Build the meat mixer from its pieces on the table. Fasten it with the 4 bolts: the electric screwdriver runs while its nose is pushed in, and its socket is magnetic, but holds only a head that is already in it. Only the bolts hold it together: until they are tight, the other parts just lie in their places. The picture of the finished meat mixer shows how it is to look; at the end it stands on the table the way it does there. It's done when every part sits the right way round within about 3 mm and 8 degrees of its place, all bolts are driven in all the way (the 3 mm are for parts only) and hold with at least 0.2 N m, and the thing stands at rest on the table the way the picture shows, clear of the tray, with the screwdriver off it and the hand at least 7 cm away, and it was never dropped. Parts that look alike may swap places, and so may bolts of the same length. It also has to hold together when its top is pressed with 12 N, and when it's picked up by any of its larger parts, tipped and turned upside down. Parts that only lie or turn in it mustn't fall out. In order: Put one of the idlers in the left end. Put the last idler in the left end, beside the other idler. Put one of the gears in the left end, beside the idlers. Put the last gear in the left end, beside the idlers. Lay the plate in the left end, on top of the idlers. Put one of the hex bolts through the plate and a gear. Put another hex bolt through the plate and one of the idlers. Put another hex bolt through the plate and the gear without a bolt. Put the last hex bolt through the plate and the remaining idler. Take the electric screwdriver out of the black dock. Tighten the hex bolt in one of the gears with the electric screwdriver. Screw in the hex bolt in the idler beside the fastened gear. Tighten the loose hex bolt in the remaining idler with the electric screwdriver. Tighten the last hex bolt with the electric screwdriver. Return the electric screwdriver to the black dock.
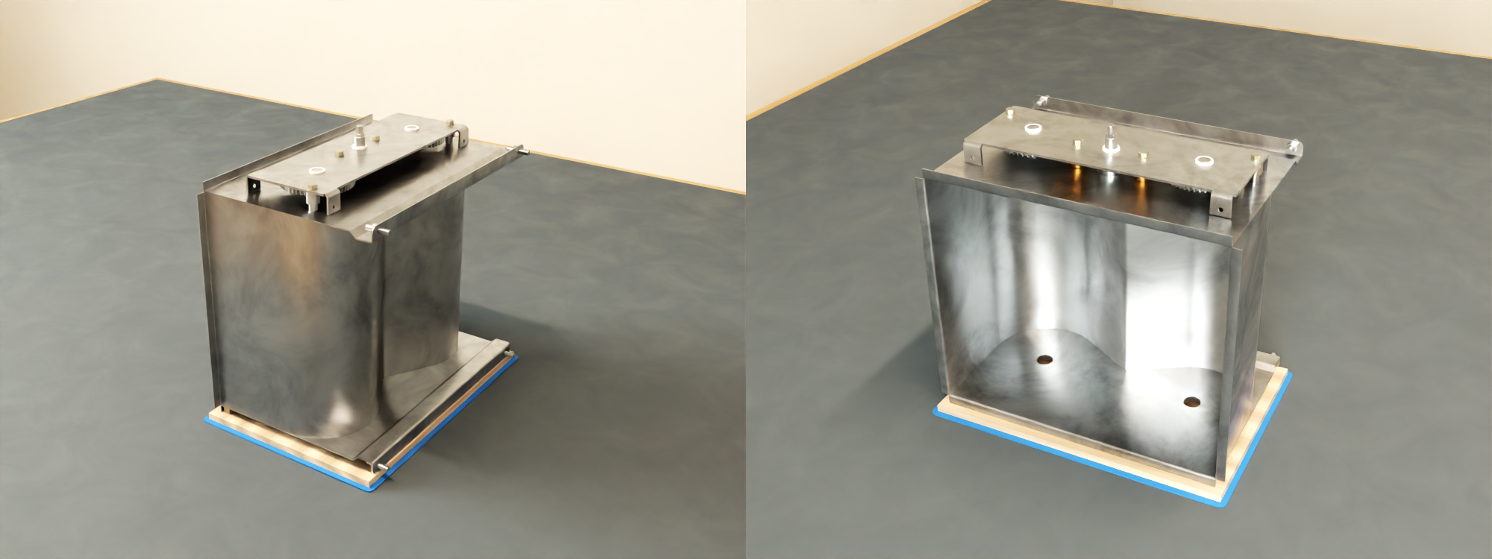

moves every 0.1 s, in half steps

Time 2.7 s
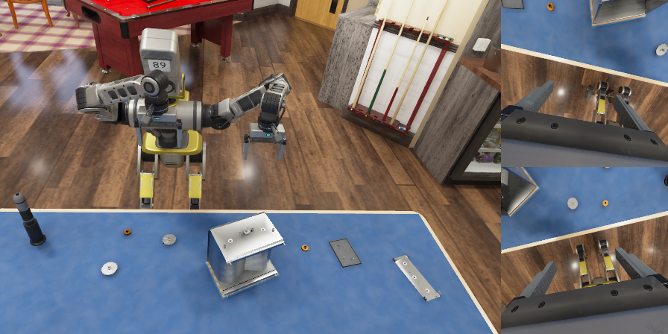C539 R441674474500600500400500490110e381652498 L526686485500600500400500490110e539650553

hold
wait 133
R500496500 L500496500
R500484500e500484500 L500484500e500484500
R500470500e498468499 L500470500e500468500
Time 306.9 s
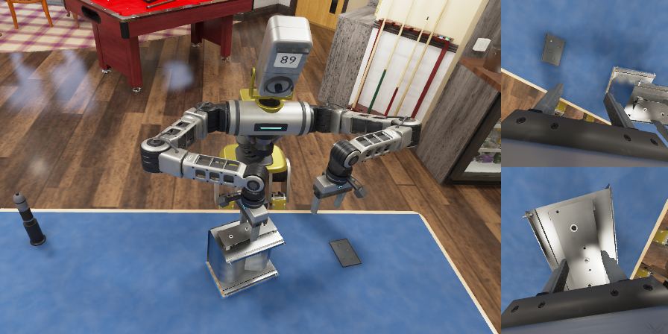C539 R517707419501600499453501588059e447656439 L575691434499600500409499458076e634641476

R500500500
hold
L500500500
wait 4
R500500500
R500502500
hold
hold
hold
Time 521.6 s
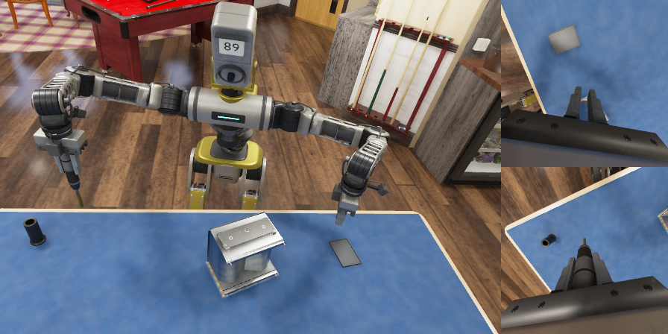C539 R386672431501600500600499491030e374638499 L584692423500600500473500404013e617658484

R395526504499536502500
R395528504500536500500
R395528504500536500500
R396530502501536503500
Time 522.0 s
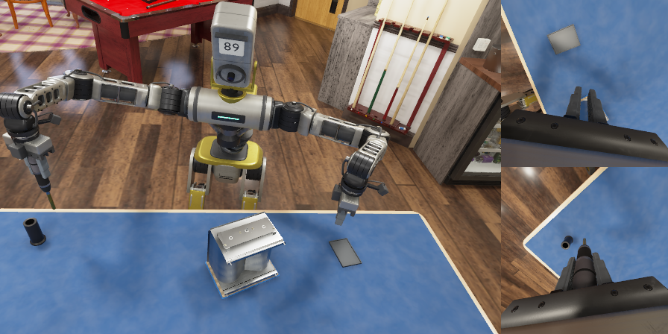C539 R363678432501600500594499465030e372642501 L584692423500600500473500404013e617658484

R403534502499534502500
R417536502499530502500
R436532501499522502500
R459522500499512502500
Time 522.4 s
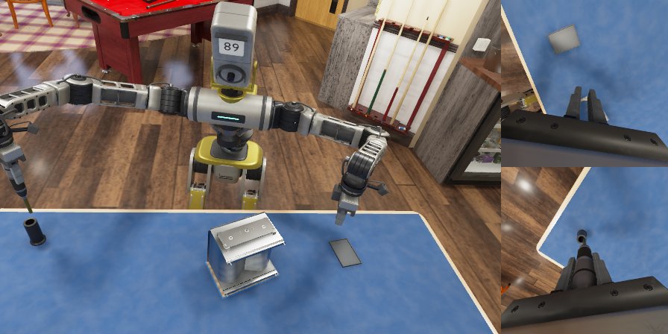C539 R345686433501600500583499445030e372645498 L584692423500600500473500404013e617658484

R479512497500506500500
R494504499
hold
R500498500
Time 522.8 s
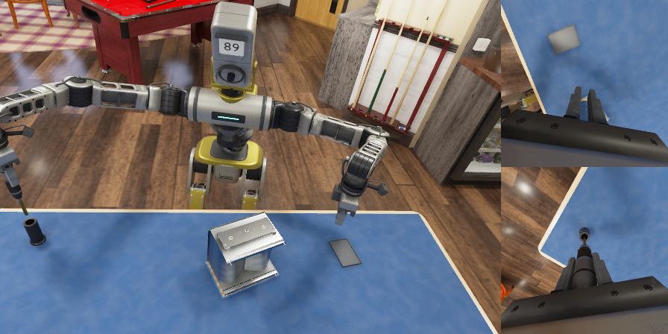C539 R342688433501600500582499443030e373645497 L584692423500600500473500404013e617658484

hold
hold
hold
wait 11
R500502500e500494504
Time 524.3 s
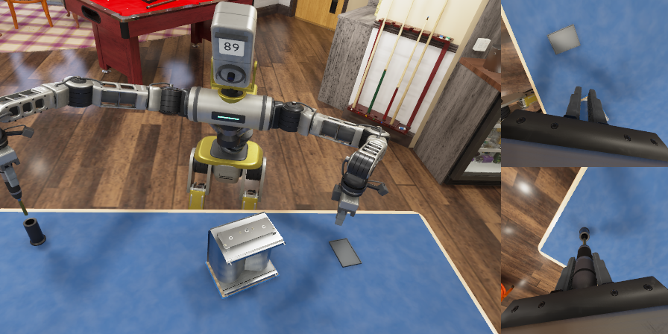C539 R342688432501600500582499443030e373645497 L584692423500600500473500404013e617658484

R500510500
R500524500
R499538502
R499546502
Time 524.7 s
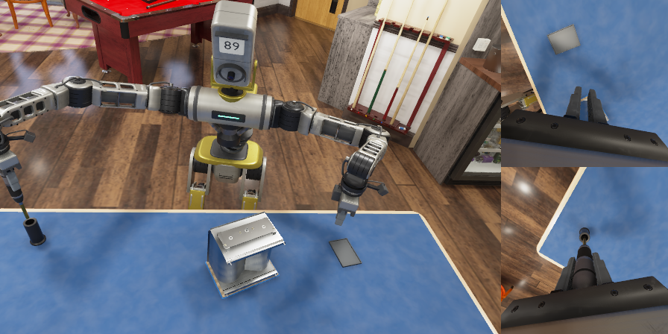C539 R342693432501600500582499443030e372646498 L584692423500600500473500404013e617657484

R502552501
R502556501
R502554501
R502546501
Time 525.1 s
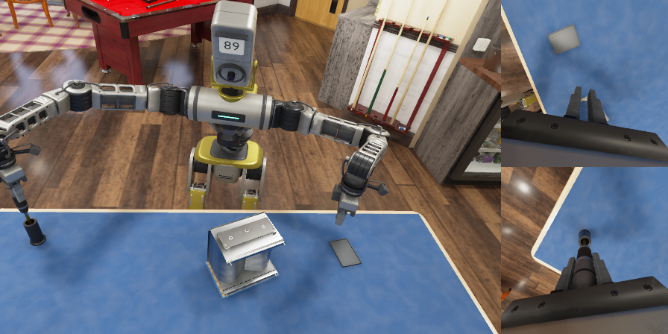C539 R342705433500600500582499443030e371650499 L584692423500600500473500404013e617657484

R502536501
R500530500
R500528500
R500526500
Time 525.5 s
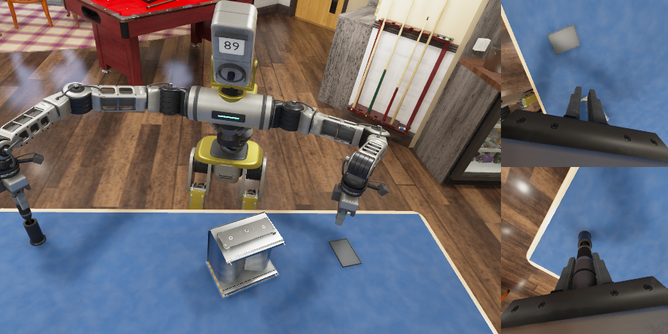C539 R342712433501600500582499443030e370653499 L584692423500600500473500404013e617657484

R500524500
R500518500
R500512500
R500508500
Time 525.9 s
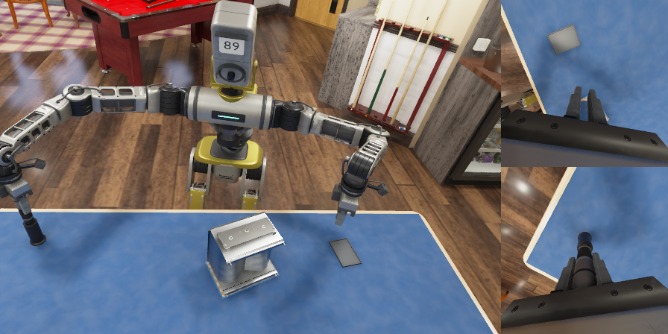C539 R342717433501600500582499443030e370654499 L584692423500600500473500404013e617657484

R500506500
R500504500
hold
hold
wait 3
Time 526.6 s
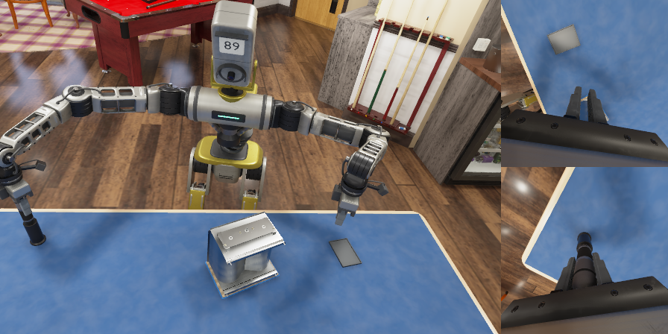C539 R342718433501600499582499443030e370655499 L584692423500600500473500404013e617657484

R499500502501500503514
hold
R500500500500500500500
hold
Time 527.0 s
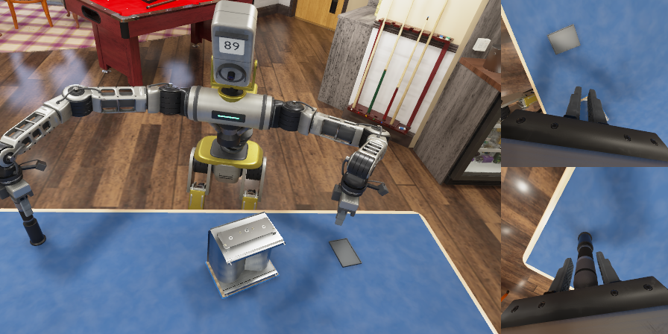C539 R342718433500600500582500442044e370655499 L584692423500600500473500404013e617657484

hold
hold
hold
R500500500500500500505
hold
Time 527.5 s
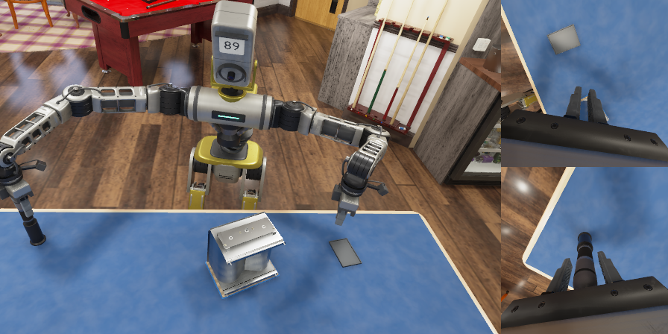C539 R342718433500600500582500443049e370655499 L584692423500600500473500404013e617657484

R500498500500500500497
R500494500
R500478500
R500460500
